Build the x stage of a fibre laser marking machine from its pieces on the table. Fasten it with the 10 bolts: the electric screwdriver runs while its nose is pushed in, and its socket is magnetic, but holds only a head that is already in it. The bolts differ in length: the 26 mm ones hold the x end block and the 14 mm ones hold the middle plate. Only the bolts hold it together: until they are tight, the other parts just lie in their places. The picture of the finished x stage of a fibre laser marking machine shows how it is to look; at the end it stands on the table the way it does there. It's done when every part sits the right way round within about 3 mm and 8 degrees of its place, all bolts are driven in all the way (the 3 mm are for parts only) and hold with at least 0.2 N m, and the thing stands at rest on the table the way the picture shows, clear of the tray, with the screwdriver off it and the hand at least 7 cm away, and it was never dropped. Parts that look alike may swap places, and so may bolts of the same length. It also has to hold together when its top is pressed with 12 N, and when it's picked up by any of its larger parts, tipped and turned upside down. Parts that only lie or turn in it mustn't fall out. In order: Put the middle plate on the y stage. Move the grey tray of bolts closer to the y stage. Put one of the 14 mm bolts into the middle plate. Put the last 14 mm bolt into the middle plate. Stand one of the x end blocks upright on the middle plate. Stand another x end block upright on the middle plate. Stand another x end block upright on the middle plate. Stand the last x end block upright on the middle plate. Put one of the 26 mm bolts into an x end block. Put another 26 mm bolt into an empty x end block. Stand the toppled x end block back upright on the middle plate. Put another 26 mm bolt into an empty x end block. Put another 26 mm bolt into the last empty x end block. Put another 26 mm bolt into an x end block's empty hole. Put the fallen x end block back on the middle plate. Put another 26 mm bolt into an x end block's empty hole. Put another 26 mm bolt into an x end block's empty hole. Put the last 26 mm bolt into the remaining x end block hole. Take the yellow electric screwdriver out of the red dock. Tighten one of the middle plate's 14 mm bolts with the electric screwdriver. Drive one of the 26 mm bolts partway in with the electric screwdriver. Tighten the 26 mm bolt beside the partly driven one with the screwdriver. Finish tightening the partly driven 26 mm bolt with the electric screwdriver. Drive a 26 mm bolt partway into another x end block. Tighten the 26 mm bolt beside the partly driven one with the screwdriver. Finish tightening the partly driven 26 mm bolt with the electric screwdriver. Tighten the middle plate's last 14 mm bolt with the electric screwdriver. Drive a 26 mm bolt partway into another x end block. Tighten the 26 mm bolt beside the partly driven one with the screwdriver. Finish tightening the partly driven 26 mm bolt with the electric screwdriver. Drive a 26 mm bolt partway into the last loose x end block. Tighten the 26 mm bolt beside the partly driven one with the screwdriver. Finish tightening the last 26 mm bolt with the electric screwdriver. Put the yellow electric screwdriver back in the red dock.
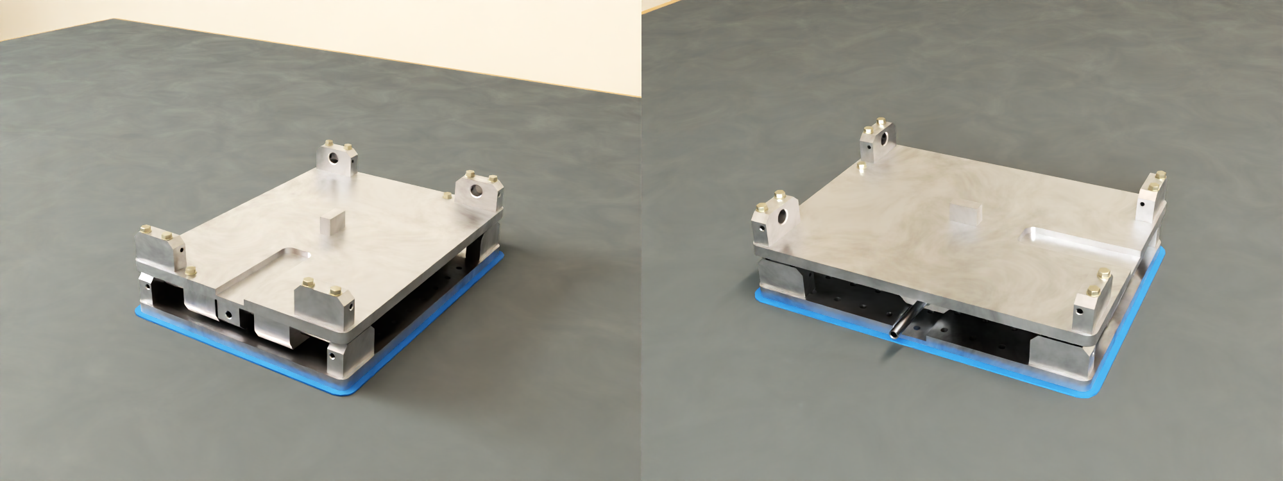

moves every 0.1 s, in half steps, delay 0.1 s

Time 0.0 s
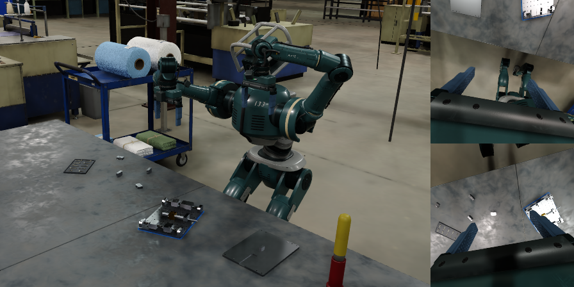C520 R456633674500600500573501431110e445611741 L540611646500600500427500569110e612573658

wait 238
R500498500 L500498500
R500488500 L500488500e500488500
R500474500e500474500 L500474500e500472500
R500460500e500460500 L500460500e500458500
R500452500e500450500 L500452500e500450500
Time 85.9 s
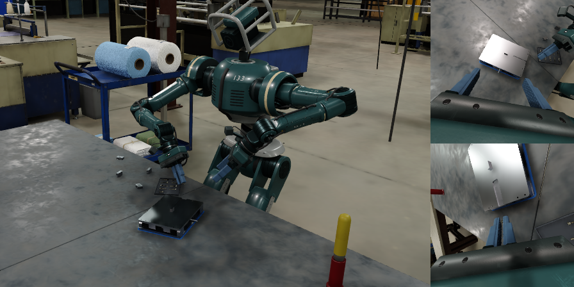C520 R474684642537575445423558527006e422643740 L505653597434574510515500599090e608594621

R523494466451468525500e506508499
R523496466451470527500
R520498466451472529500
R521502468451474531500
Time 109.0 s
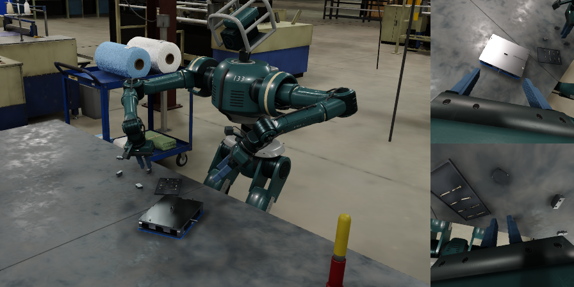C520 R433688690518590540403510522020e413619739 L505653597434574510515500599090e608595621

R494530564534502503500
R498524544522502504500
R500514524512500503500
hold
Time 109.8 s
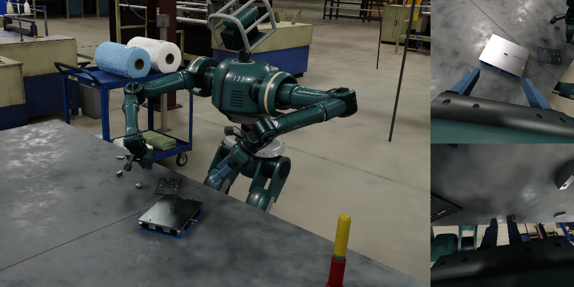C520 R431694706516577562403500525020e414623739 L505653597434574510515500599090e608595621

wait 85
R500496504
R497490510502502500500e495484506
R494486521500504500500e490472515
R490488535500506498500
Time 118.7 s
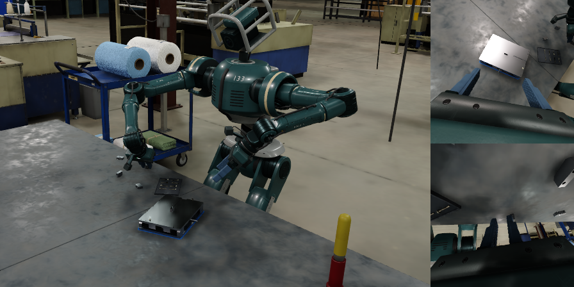C520 R431693707516576562403500526020e414622740 L505653597434574510515500599090e608594621

R489498547500506498500
R489510549500506500500
R490514539
R493514527500502500500
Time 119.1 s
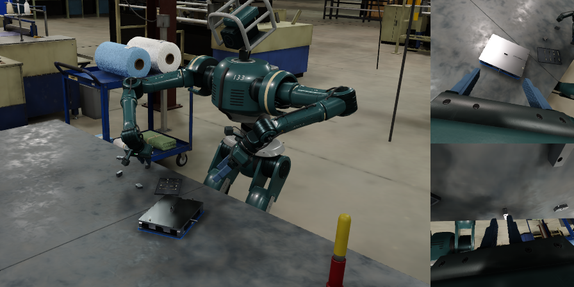C520 R429693716519577561405500530020e411619749 L505653597434574510515500599090e608594620

R499510514
hold
hold
hold
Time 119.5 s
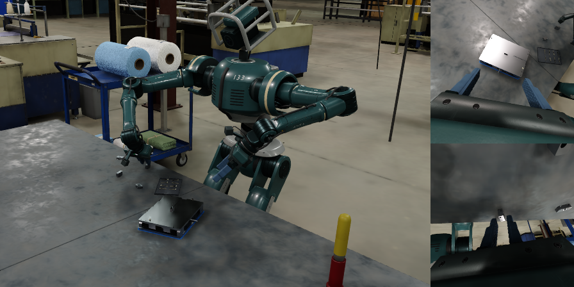C520 R428695719520577561405500531020e410619752 L505653597434574510515500599090e608594621

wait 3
R500502500
R502506504
R503512506500502500500
R503516510
R503518510
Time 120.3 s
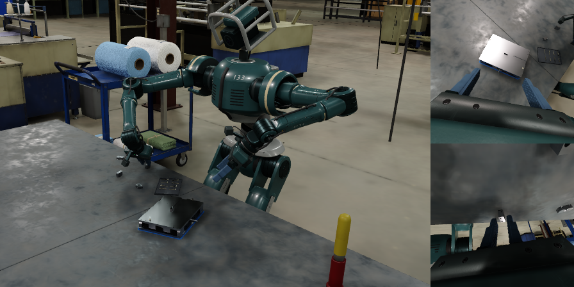C520 R428696720520577561405500531020e410620752 L505653597434574510515500599090e608594621

R505518511
R503514508
R501508506
R502504502500500500480
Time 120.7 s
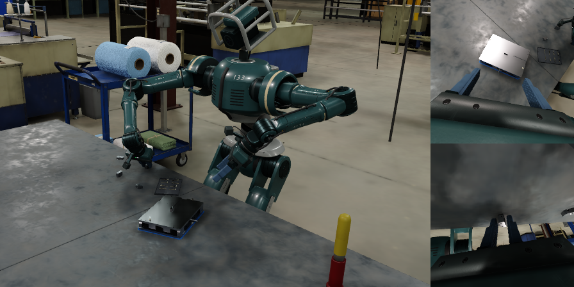C520 R429700722520577561405500531020e410622753 L505653597434574510515500599090e608594621

hold
R500502500
hold
hold
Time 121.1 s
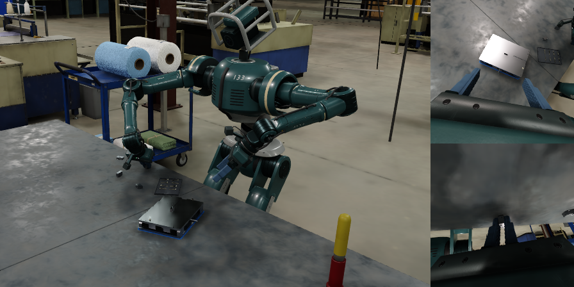C520 R429700722520577561405500531010e410622753 L505653597434574510515500599090e608594621

hold
R500500500
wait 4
Re503524514
R500496500498500500500
R500492502494498497500
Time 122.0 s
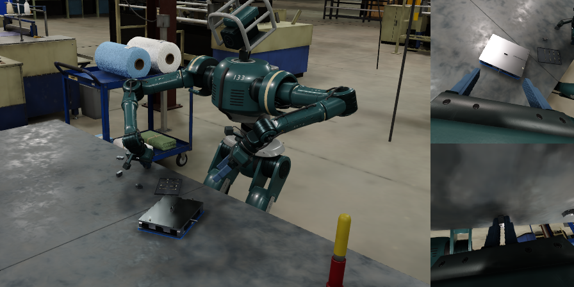C520 R429700722520577561405500531010e411624754 L505653597434574510515500599090e608594621

R500486500485494488500
R500486500474490479500
R500488500464488474500
R500490498458486474500
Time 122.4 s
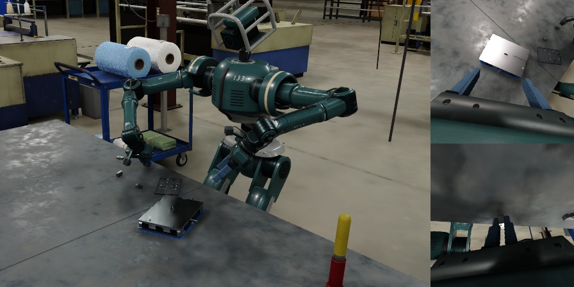C520 R429698722524581553404511527010e410623761 L505653597434574510515500599090e608594621

R500494498456484474500
R500494500456482476500
R500496500454482479500
R500496498454482481500
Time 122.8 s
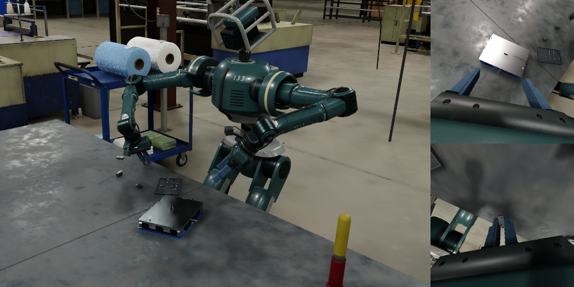C520 R429697722536589529407536507010e410621776 L505653597434574510515500599090e608594621

R500498498451482485500
R500498500451482487500
R500500500451482489500
R500502498451482491500
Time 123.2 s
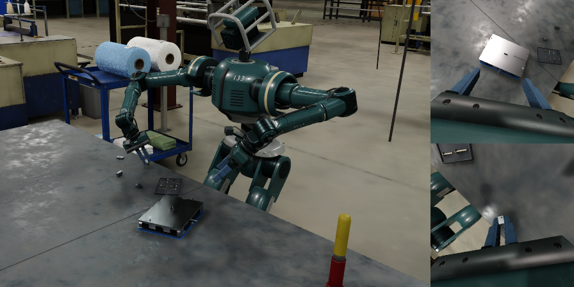C520 R429696722545589502413544480010e413620790 L505653597434574510515500599090e608594621

R500502500450482495500
R500502500448482497500
R500504500450484499500
R500506500449486503500
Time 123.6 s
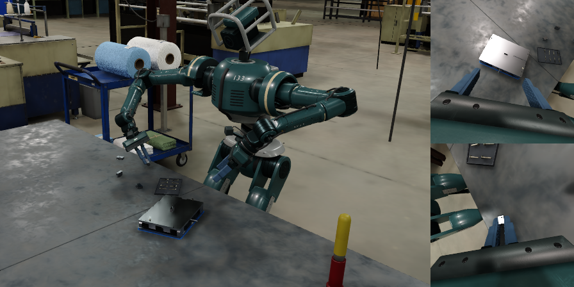C520 R429697722550583476419535453010e417618801 L505653597434574510515500599090e608594621

R500508498447486505500
R500510498449488507500
R498508500459492508500
R500506500471494507500
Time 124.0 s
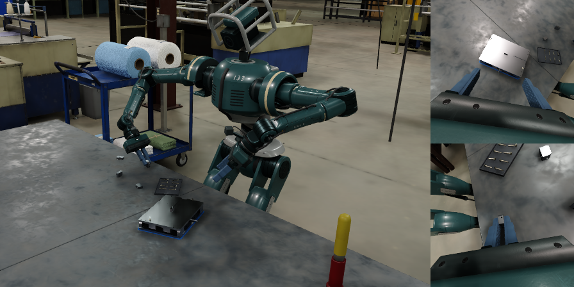C520 R429699721552570451424511436010e421618807 L505653597434574510515500599090e608594621

R498504500485496505500
hold
R500502500500500500500
hold
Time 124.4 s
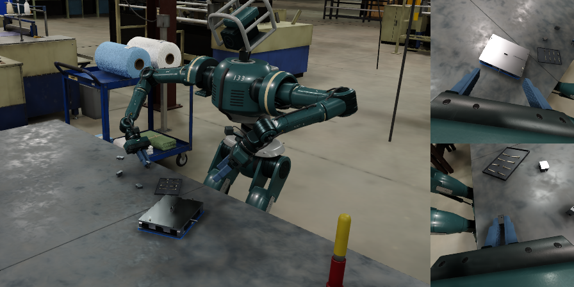C520 R429699721551565444426500433010e422618808 L505653597434574510515500599090e608594621

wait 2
R500504500
R500506500
R500510500
R500500500
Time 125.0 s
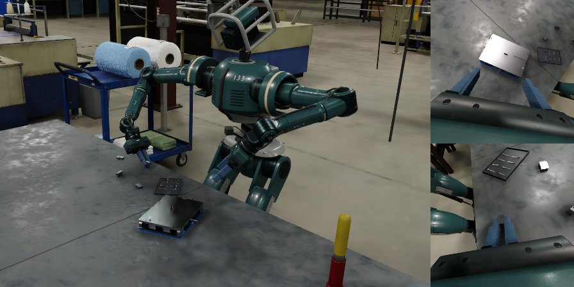C520 R429699721551564443426500433010e422618809 L505653597434574510515500599090e608594621

hold
hold
hold
hold
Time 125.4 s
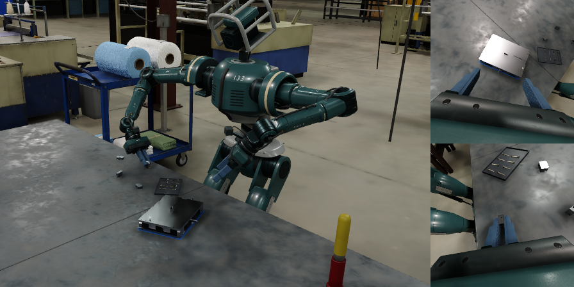C520 R429699721551565443426500433010e422618809 L505653597434574510515500599090e608594621

hold
R500500500500500500514
R500500500500500500511
hold
hold
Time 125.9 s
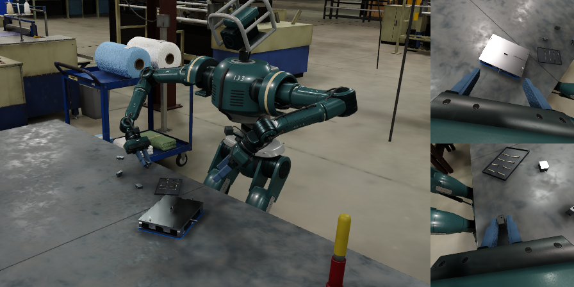C520 R429699721551565443426500433021e422618809 L505653597434574510515500599090e608594621

R500500500502500502500
R500500500507500507500
R500500502517498514500
R502500500530498525500
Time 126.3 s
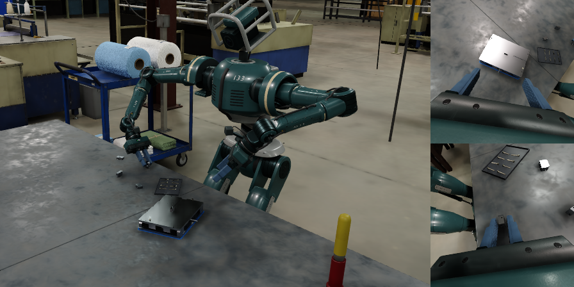C520 R429699721550567445426500433021e422617809 L505653597434574510515500599090e608594621

R500500500539500534500
R500498500541500536500
R500498500540500538500
R498498500542502538500
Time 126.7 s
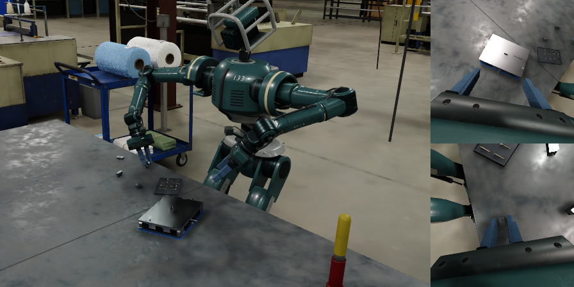C520 R429699721533588466427501432021e420616807 L505653597434574510515500599090e608594621

R498498498542502538500
R498498498542500538500
R500500498542500538500
R500500498542500538500e476530399
